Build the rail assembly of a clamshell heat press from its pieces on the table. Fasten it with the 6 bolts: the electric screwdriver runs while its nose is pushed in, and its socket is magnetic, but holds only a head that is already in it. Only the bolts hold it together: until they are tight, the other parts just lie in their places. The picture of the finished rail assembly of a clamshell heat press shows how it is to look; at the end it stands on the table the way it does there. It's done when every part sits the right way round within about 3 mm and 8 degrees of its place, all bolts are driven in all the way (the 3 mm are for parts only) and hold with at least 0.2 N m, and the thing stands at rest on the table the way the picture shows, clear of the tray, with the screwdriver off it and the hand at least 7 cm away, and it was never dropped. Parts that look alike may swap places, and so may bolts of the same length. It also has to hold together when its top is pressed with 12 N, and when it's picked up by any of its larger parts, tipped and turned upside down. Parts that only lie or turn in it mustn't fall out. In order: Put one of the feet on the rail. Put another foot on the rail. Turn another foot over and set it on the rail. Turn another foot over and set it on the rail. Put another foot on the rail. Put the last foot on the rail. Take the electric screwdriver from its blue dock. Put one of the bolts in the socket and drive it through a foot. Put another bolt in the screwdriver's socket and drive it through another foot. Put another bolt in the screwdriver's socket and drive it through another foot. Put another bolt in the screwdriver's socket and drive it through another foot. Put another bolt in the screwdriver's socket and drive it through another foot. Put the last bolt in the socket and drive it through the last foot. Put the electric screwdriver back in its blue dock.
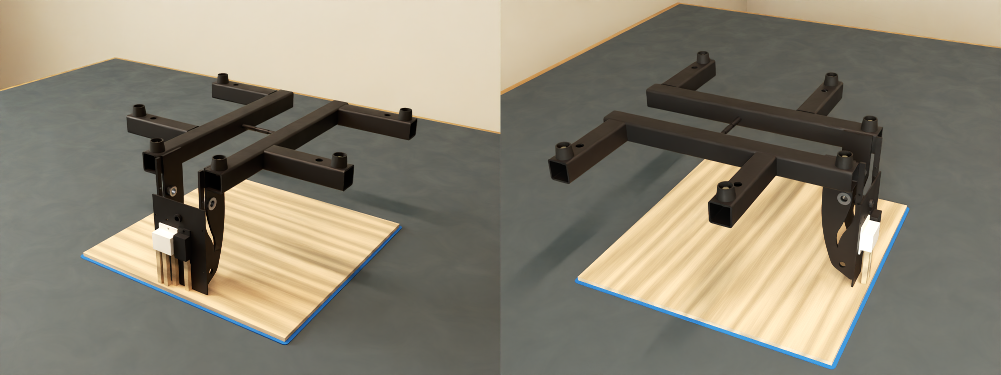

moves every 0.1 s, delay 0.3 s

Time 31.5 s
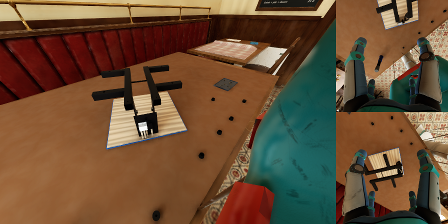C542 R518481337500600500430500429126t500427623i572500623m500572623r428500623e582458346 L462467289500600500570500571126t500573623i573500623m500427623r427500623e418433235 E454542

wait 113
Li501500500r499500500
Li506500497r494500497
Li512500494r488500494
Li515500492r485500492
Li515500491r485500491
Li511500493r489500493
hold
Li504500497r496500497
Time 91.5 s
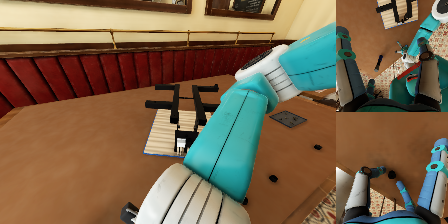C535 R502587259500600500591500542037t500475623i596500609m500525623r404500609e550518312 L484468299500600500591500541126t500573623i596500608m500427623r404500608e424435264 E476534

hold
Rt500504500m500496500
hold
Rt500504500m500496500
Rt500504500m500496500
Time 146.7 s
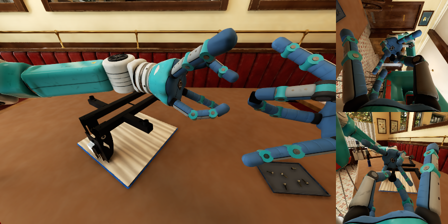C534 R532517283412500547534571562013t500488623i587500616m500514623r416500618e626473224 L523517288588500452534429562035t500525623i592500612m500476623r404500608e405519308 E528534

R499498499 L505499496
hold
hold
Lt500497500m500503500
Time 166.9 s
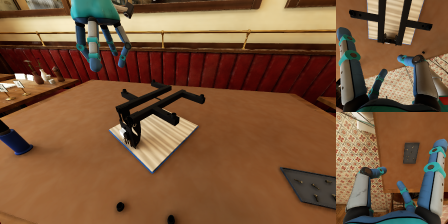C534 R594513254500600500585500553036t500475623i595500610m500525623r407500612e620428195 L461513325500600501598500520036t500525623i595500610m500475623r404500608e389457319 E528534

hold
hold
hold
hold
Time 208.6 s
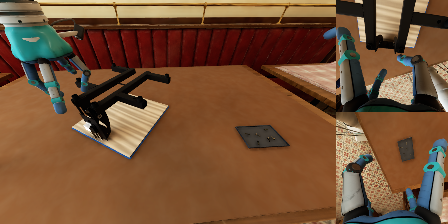C542 R584513292499600500591501541101t500443623i595500610m500557623r408500612e623424242 L437533308500600501591500541035t500524624i595500610m500475623r404500609e371462285 E512542

R495533516500543500500t500507500m500489497 L455482487499514501500
R495533514500543499500t500508500m500488493e489519524 L454482487499515500500
R495533513501543499500t500508500m500486489 L453482487500515500500
R495533512501543500500t500507498m500488491 L454480487500515500500
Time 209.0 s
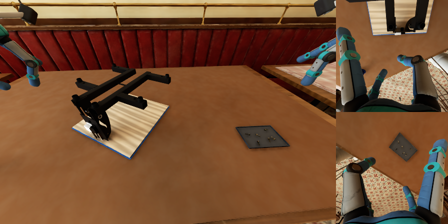C542 R581528301499600499598500478081t500449623i595500610m500543622r408500612e617430256 L417526303499600500597500524035t500524624i595500610m500475623r404500609e360450264 E512542

R495534513500542500500t500508495m500489494 L454480489500515500500
R495535513500542500500t500510492m500490498e486525521 L453481489500515500500
R495536514501543500500t500512490m500488499e491531517 L452483488500514500500e505485460
R494537514501543500500t500511492m500488499 L452486485500513500500
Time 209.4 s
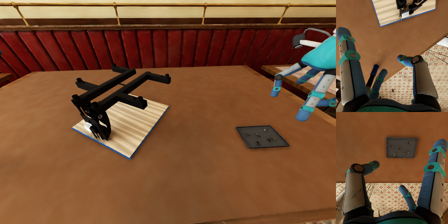C542 R579543307500600499565499424056t500459621i595500610m500529612r408500612e611440266 L397518298500600501600500502035t500524624i595500610m500475623r404500609e359438242 E512542

R494539513500541500500t500508496m500495500 L453490484500511501500
R494539513500538499500t500506498m500495500 L453494484499508501500
R495537511500533499500t500505499 L453497484
R497531509501524500500t500505500 L453497483500502500500
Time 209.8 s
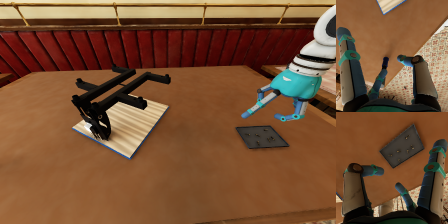C542 R576561313500600499507499400031t500472612i595500610m500517611r408500612e605454274 L376513292500600501599500483035t500524624i595500610m500475623r404500609e361432226 E512542

R499523506501516500500t500507500 L455498483e503501485
R500515503501508500500 L459501484
R500508501t500505500 L465505487
R500502501500500500500t500504500 L472508490
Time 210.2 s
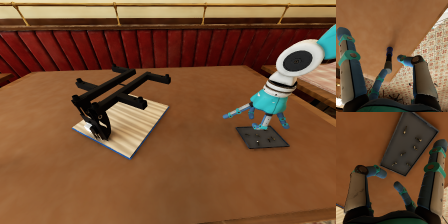C542 R575575317500600499469499405022t500479611i595500610m500514611r408500612e599466277 L356512285500600500598500479035t500524624i595500610m500475623r404500609e364431218 E512542

Rt500500499m500499500 L480509493
Rt500502498i500500499m500495497r497500497 L488509496
Rt500504497i498500502m500491494r499500500 L495507498
Rt500507496i495500504m500489492r503500502 L499503499
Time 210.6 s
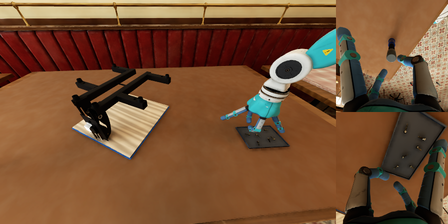C542 R575578318500600500467499406016t500484611i595500610m500514611r408500612e599469278 L343516280500600500598500479035t500524624i595500610m500475623r404500609e363432217 E512542

Rt500505498i494500504m500493496r504500503
Rt500499503i504500497m500507505r495500496
hold
Li502500498
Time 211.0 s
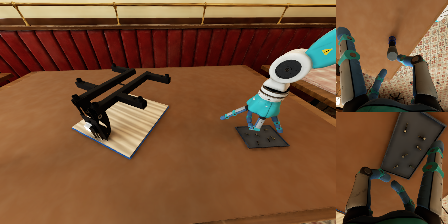C542 R575578318500600500467500406001t500489607i590500614m500504605r410500614e599468278 L342518280500600500598500479035t500524624i595500610m500475623r404500609e363432218 E512542

Rm500504502 Lt500504501i500500499m500496502r501500501
Ri502500498 Lt500517504i494500505m500483505r508500506
Lt500533503i485500510m500466504r516500511
Lt500540499i481500511m500459499r520500512
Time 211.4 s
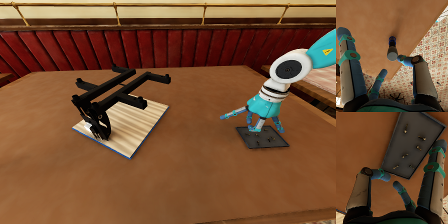C542 R575578318500600500467500406013t500487611i594500610m500513611r404500609e599468278 L342518280500600500598500479037t500525624i595500610m500475623r404500609e363432218 E512542

Lt500530496i484500508m500466495r517500509
Ri503500497 Lt500519496i492500503m500480495r510500505
Li498500499
Lt500504499i502500498
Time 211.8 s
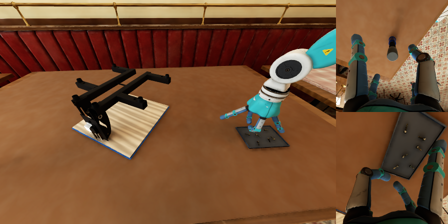C542 R575578318500600500467500406013t500487611i594500610m500513611r404500609e599468278 L342518280500600500598500479115t500565625i574500624m500436626r423500621e363432218 E512542

hold
Ri502500498
hold
hold
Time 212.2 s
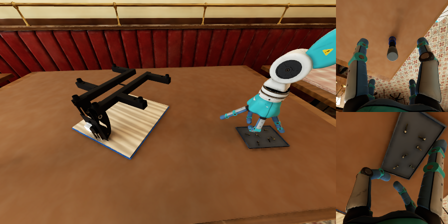C542 R575578318500600500467500406013t500487611i594500610m500513611r404500609e599468278 L342518280500600500598500479126t500573623i571500624m500428623r427500623e363432218 E512542

Ri503500497
hold
Ri502500498
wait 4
Ri502500498 L500499499t500495500i496500500m500504500r505500500
L499504499t500488500i488500500m500512500r512500500
L499510498t500488500m500512500r512500500
Ri502500498 L499519498t500490500i490500500m500511500r511500500
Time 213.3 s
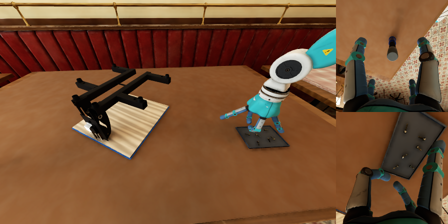C542 R575578318500600500467500406013t500487611i593500611m500513611r404500609e599468278 L342518280500600500598500479126t500572623i572500623m500428623r428500623e363432218 E512542

L500528497500500499500t500493500i490500500m500511500r511500500
Ri502500498 L500532498t500495500i489500500m500511500r511500500
Ri504500496 L500531500501500500500t500495500i490500500m500511500r511500500
L500530500t500494500i490500500m500504500r509500500e493511515
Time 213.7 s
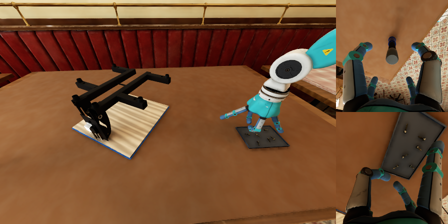C542 R575578318500600500467500406013t500487611i592500612m500513611r404500609e599468278 L342527279500600500598500479102t500558624i558500624m500443624r443500624e361433222 E512542

L501529500t500493500i496500500m500504500r504500500
L501525501t500492500i496500500m500504500r503500500
L500520500t500500499i495500499m500506499r506500499
L500513499t500489499i477500496m500523496r524500496
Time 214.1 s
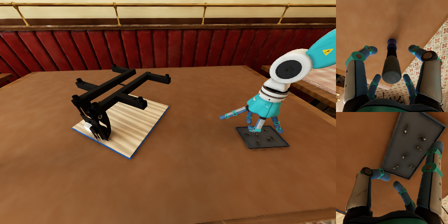C542 R575578318500600500467500406013t500487611i592500612m500513611r404500609e598468278 L342541280501600501598500479086t500551624i547500624m500451623r454500623e358438229 E512542

L500507499t500475494i460500486m500540486r539500486
L500504499t500469492i462500485m500538485r537500485
L501503500t500506501i517500503m500483503r482500503
Li529500507m500470507r470500507
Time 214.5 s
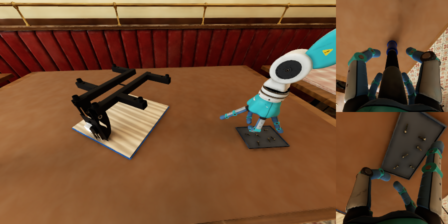C542 R575578318500600500467500406013t500487611i592500612m500513611r404500609e599468278 L342548279501600501598500479053t500539622i528500620m500472620r473500620e357440234 E512542

Li534500506m500465506r466500506
L500499499i515500501m500485501r485500501
Li503500500m500497500r498500500
Li497500500m500504500
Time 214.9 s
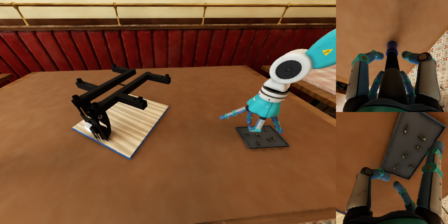C542 R575578318500600500467500406013t500487611i592500612m500513611r404500609e598469278 L342549280500600501598500479072t500542623i543500624m500457623r457500624e357440235 E512542

Li497500500r503500500
L499499499r502500500
L499500499t500495500i495500500m500505500r505500500
Lm500505500
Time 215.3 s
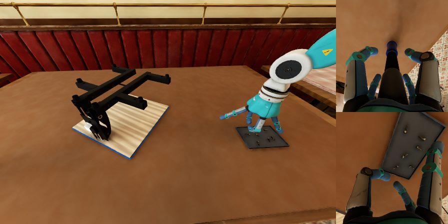C542 R575578318500600500467500406013t500487611i592500612m500513611r404500609e598469278 L342549280500600501598500479076t500544623i546500624m500454623r454500623e357440235 E512542

Lt500495500i495500500m500505500r505500500
Lt500495500i495500500m500505500r505500500
Lt500495500i495500500m500505500r505500500
Lt500495500i495500500m500505500r505500500
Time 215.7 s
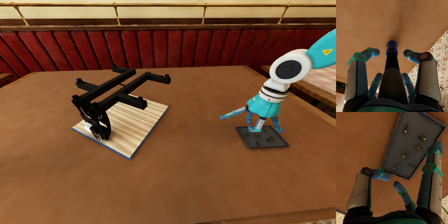C542 R575578318500600500467500406013t500487611i592500612m500513611r404500609e598468278 L342549280500600501598500479067t500540623i542500624m500459623r458500623e357440235 E512542

Lt500495500i494500500m500505500r506500500
Lt500495500i494500500m500505500r506500500
Lt500495500i494500500m500505500r506500500
Lt500495500i494500500m500505500r506500500
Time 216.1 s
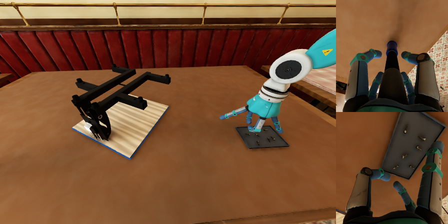C542 R575578318500600500467500406013t500487611i592500612m500513611r404500609e598469278 L342549280500600501598500479056t500534623i536500624m500464623r464500624e357440235 E512542

Lt500495500i494500500m500505500r506500500
Lt500495500i494500500m500505500r506500500
Lt500495500i494500500m500505500r506500500
Lt500495500i494500500m500505500r506500500
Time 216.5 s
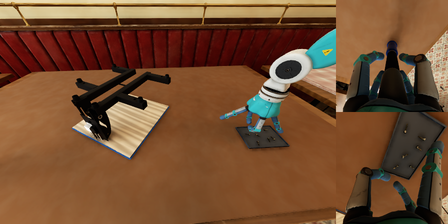C542 R575578318500600500467500406013t500487611i592500612m500513611r404500609e598469278 L342549280500600501598500479045t500528623i530500624m500470623r470500624e357440235 E512542

Lt500495500i494500500m500505500r506500500
Lt500495500i494500500m500505500r506500500
Lt500495500i494500500m500505500r506500500
Lt500498500i494500500m500505500r506500500
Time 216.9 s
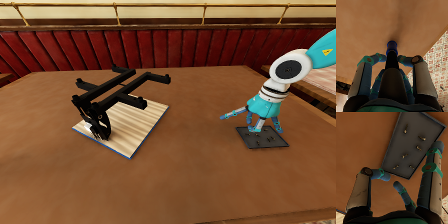C542 R575578318500600500467500406013t500487611i592500612m500513611r404500609e598468278 L342549280500600501598500479033t500522623i523500624m500475623r477500624e357440235 E512542

Lt500500499i498500499m500506499r501500499
Lt500500499m500506500
Lt500487494i482500491m500515493r518500491
Lt500475486i466500478m500530480r534500478
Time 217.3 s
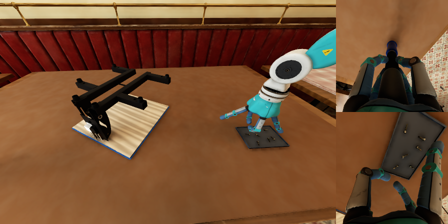C542 R575578318500600500467500406013t500487611i592500612m500513611r404500609e598468278 L342549280500600501598500479027t500520623i520500624m500480624r480500624e357440235 E512542

L500499500t500467477i457500463m500540464r543500463
hold
Lm500539466r542500464
hold
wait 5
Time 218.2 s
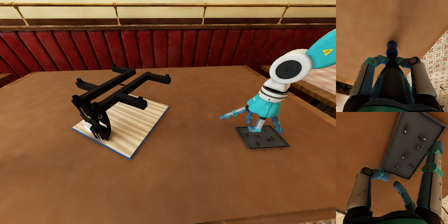C542 R575578318500600500467500406013t500487611i592500612m500513611r404500609e598468278 L342550280501600501598500479022t500518623i518500623m500482623r482500623e357440235 E512542

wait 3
Lr541501465
Li459501464
Li459501464
Li459501464
Li459501464r541501465
Li459501464m500539465r541501465
Li459501464r541501465
Li459501464r541501465
Li459501464r541501465
Li459501464r541501465
Li459501464r541501465
Li459501464r541501465
Li459501464r541501465
Li459501464r541501465
Li459501464r541501465
Li459501464r541501465
Li459501465r541501466
Li459501465r541501466
Li459501465r541501466
Li459501465r541501466
Li459501465r541501466
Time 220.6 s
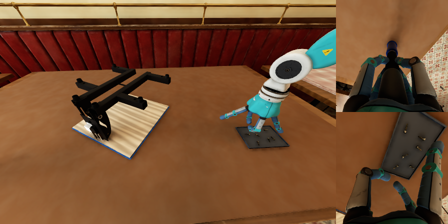C542 R575578318500600500467500406013t500487611i592500612m500513611r404500609e598468278 L342550280501600501598500479022t500518623i518500623m500482623r482500623e357440235 E512542

Li459501465r541501466
Li459501465r541501466
Li459501465r541501466
Li459501465r541501466
Li459501465r541501466
Li459501465r541502466
Li459502465r541502466
R500499499 Li459502465r541502466
R501503499500501500500 L500494499i459502465r541502466
R503509498500503500500 L500488499i459502465r541502466
R504516496501504500500 L500477499i459502465m500539464r541502466
R505520495501505500500e504521496 L499466499i459502465r541502466
R504519496 L499462499i459502465r541502466e506491476
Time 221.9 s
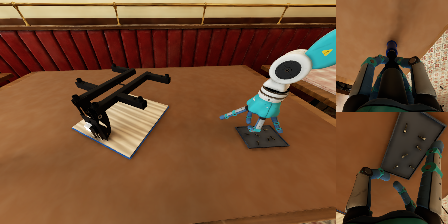C542 R575579318500600499466499406013t500487611i592500612m500513611r404500609e598470278 L342548280501600501598500479022t500518623i518500623m500482623r482500623e358440234 E512542

R503514499 L500462499i459502465r541502466
R500508500500500500500 L500463499i459502465r541502466
R500504500 L502465499i459502465r541502466
L516472501499500498500i459502465r541502466
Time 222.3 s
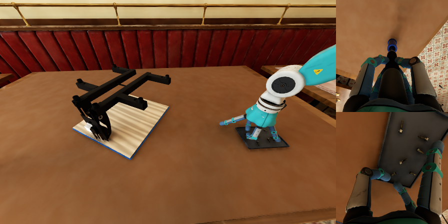C542 R577588316500600500461500408013t500487611i592500612m500513611r404500609e599479277 L342536279500600501598500479022t500518623i518500623m500482623r482500623e360436224 E512542

Rt500502500m500498500 L531479504499500496500i459502465r541502466
Rt500504500m500496500 L542484507499500494500i459502465r541502466
L547487508498499492500i459502465r541502466e500501499
R500500499t500504501m500496501 L549489508498500491500i459502465r541502466
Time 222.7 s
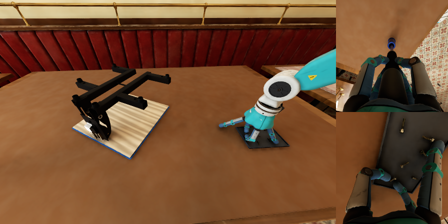C542 R577589316500600500461500408013t500487611i593500612m500513611r404500609e599479277 L347522280502600500598498479022t500518623i518500623m500482623r482500623e363432219 E512542

Rt500504501m500496501 L550491509498500491500i459502465r541502466
Rt500504501m500496501 L549492510498500490500i459502465r541502466
Rt500504501m500496501 L548492511498500489500i459502465r541502466
Rt500500499m500499500 L548492512498500488500i459502465r541502467
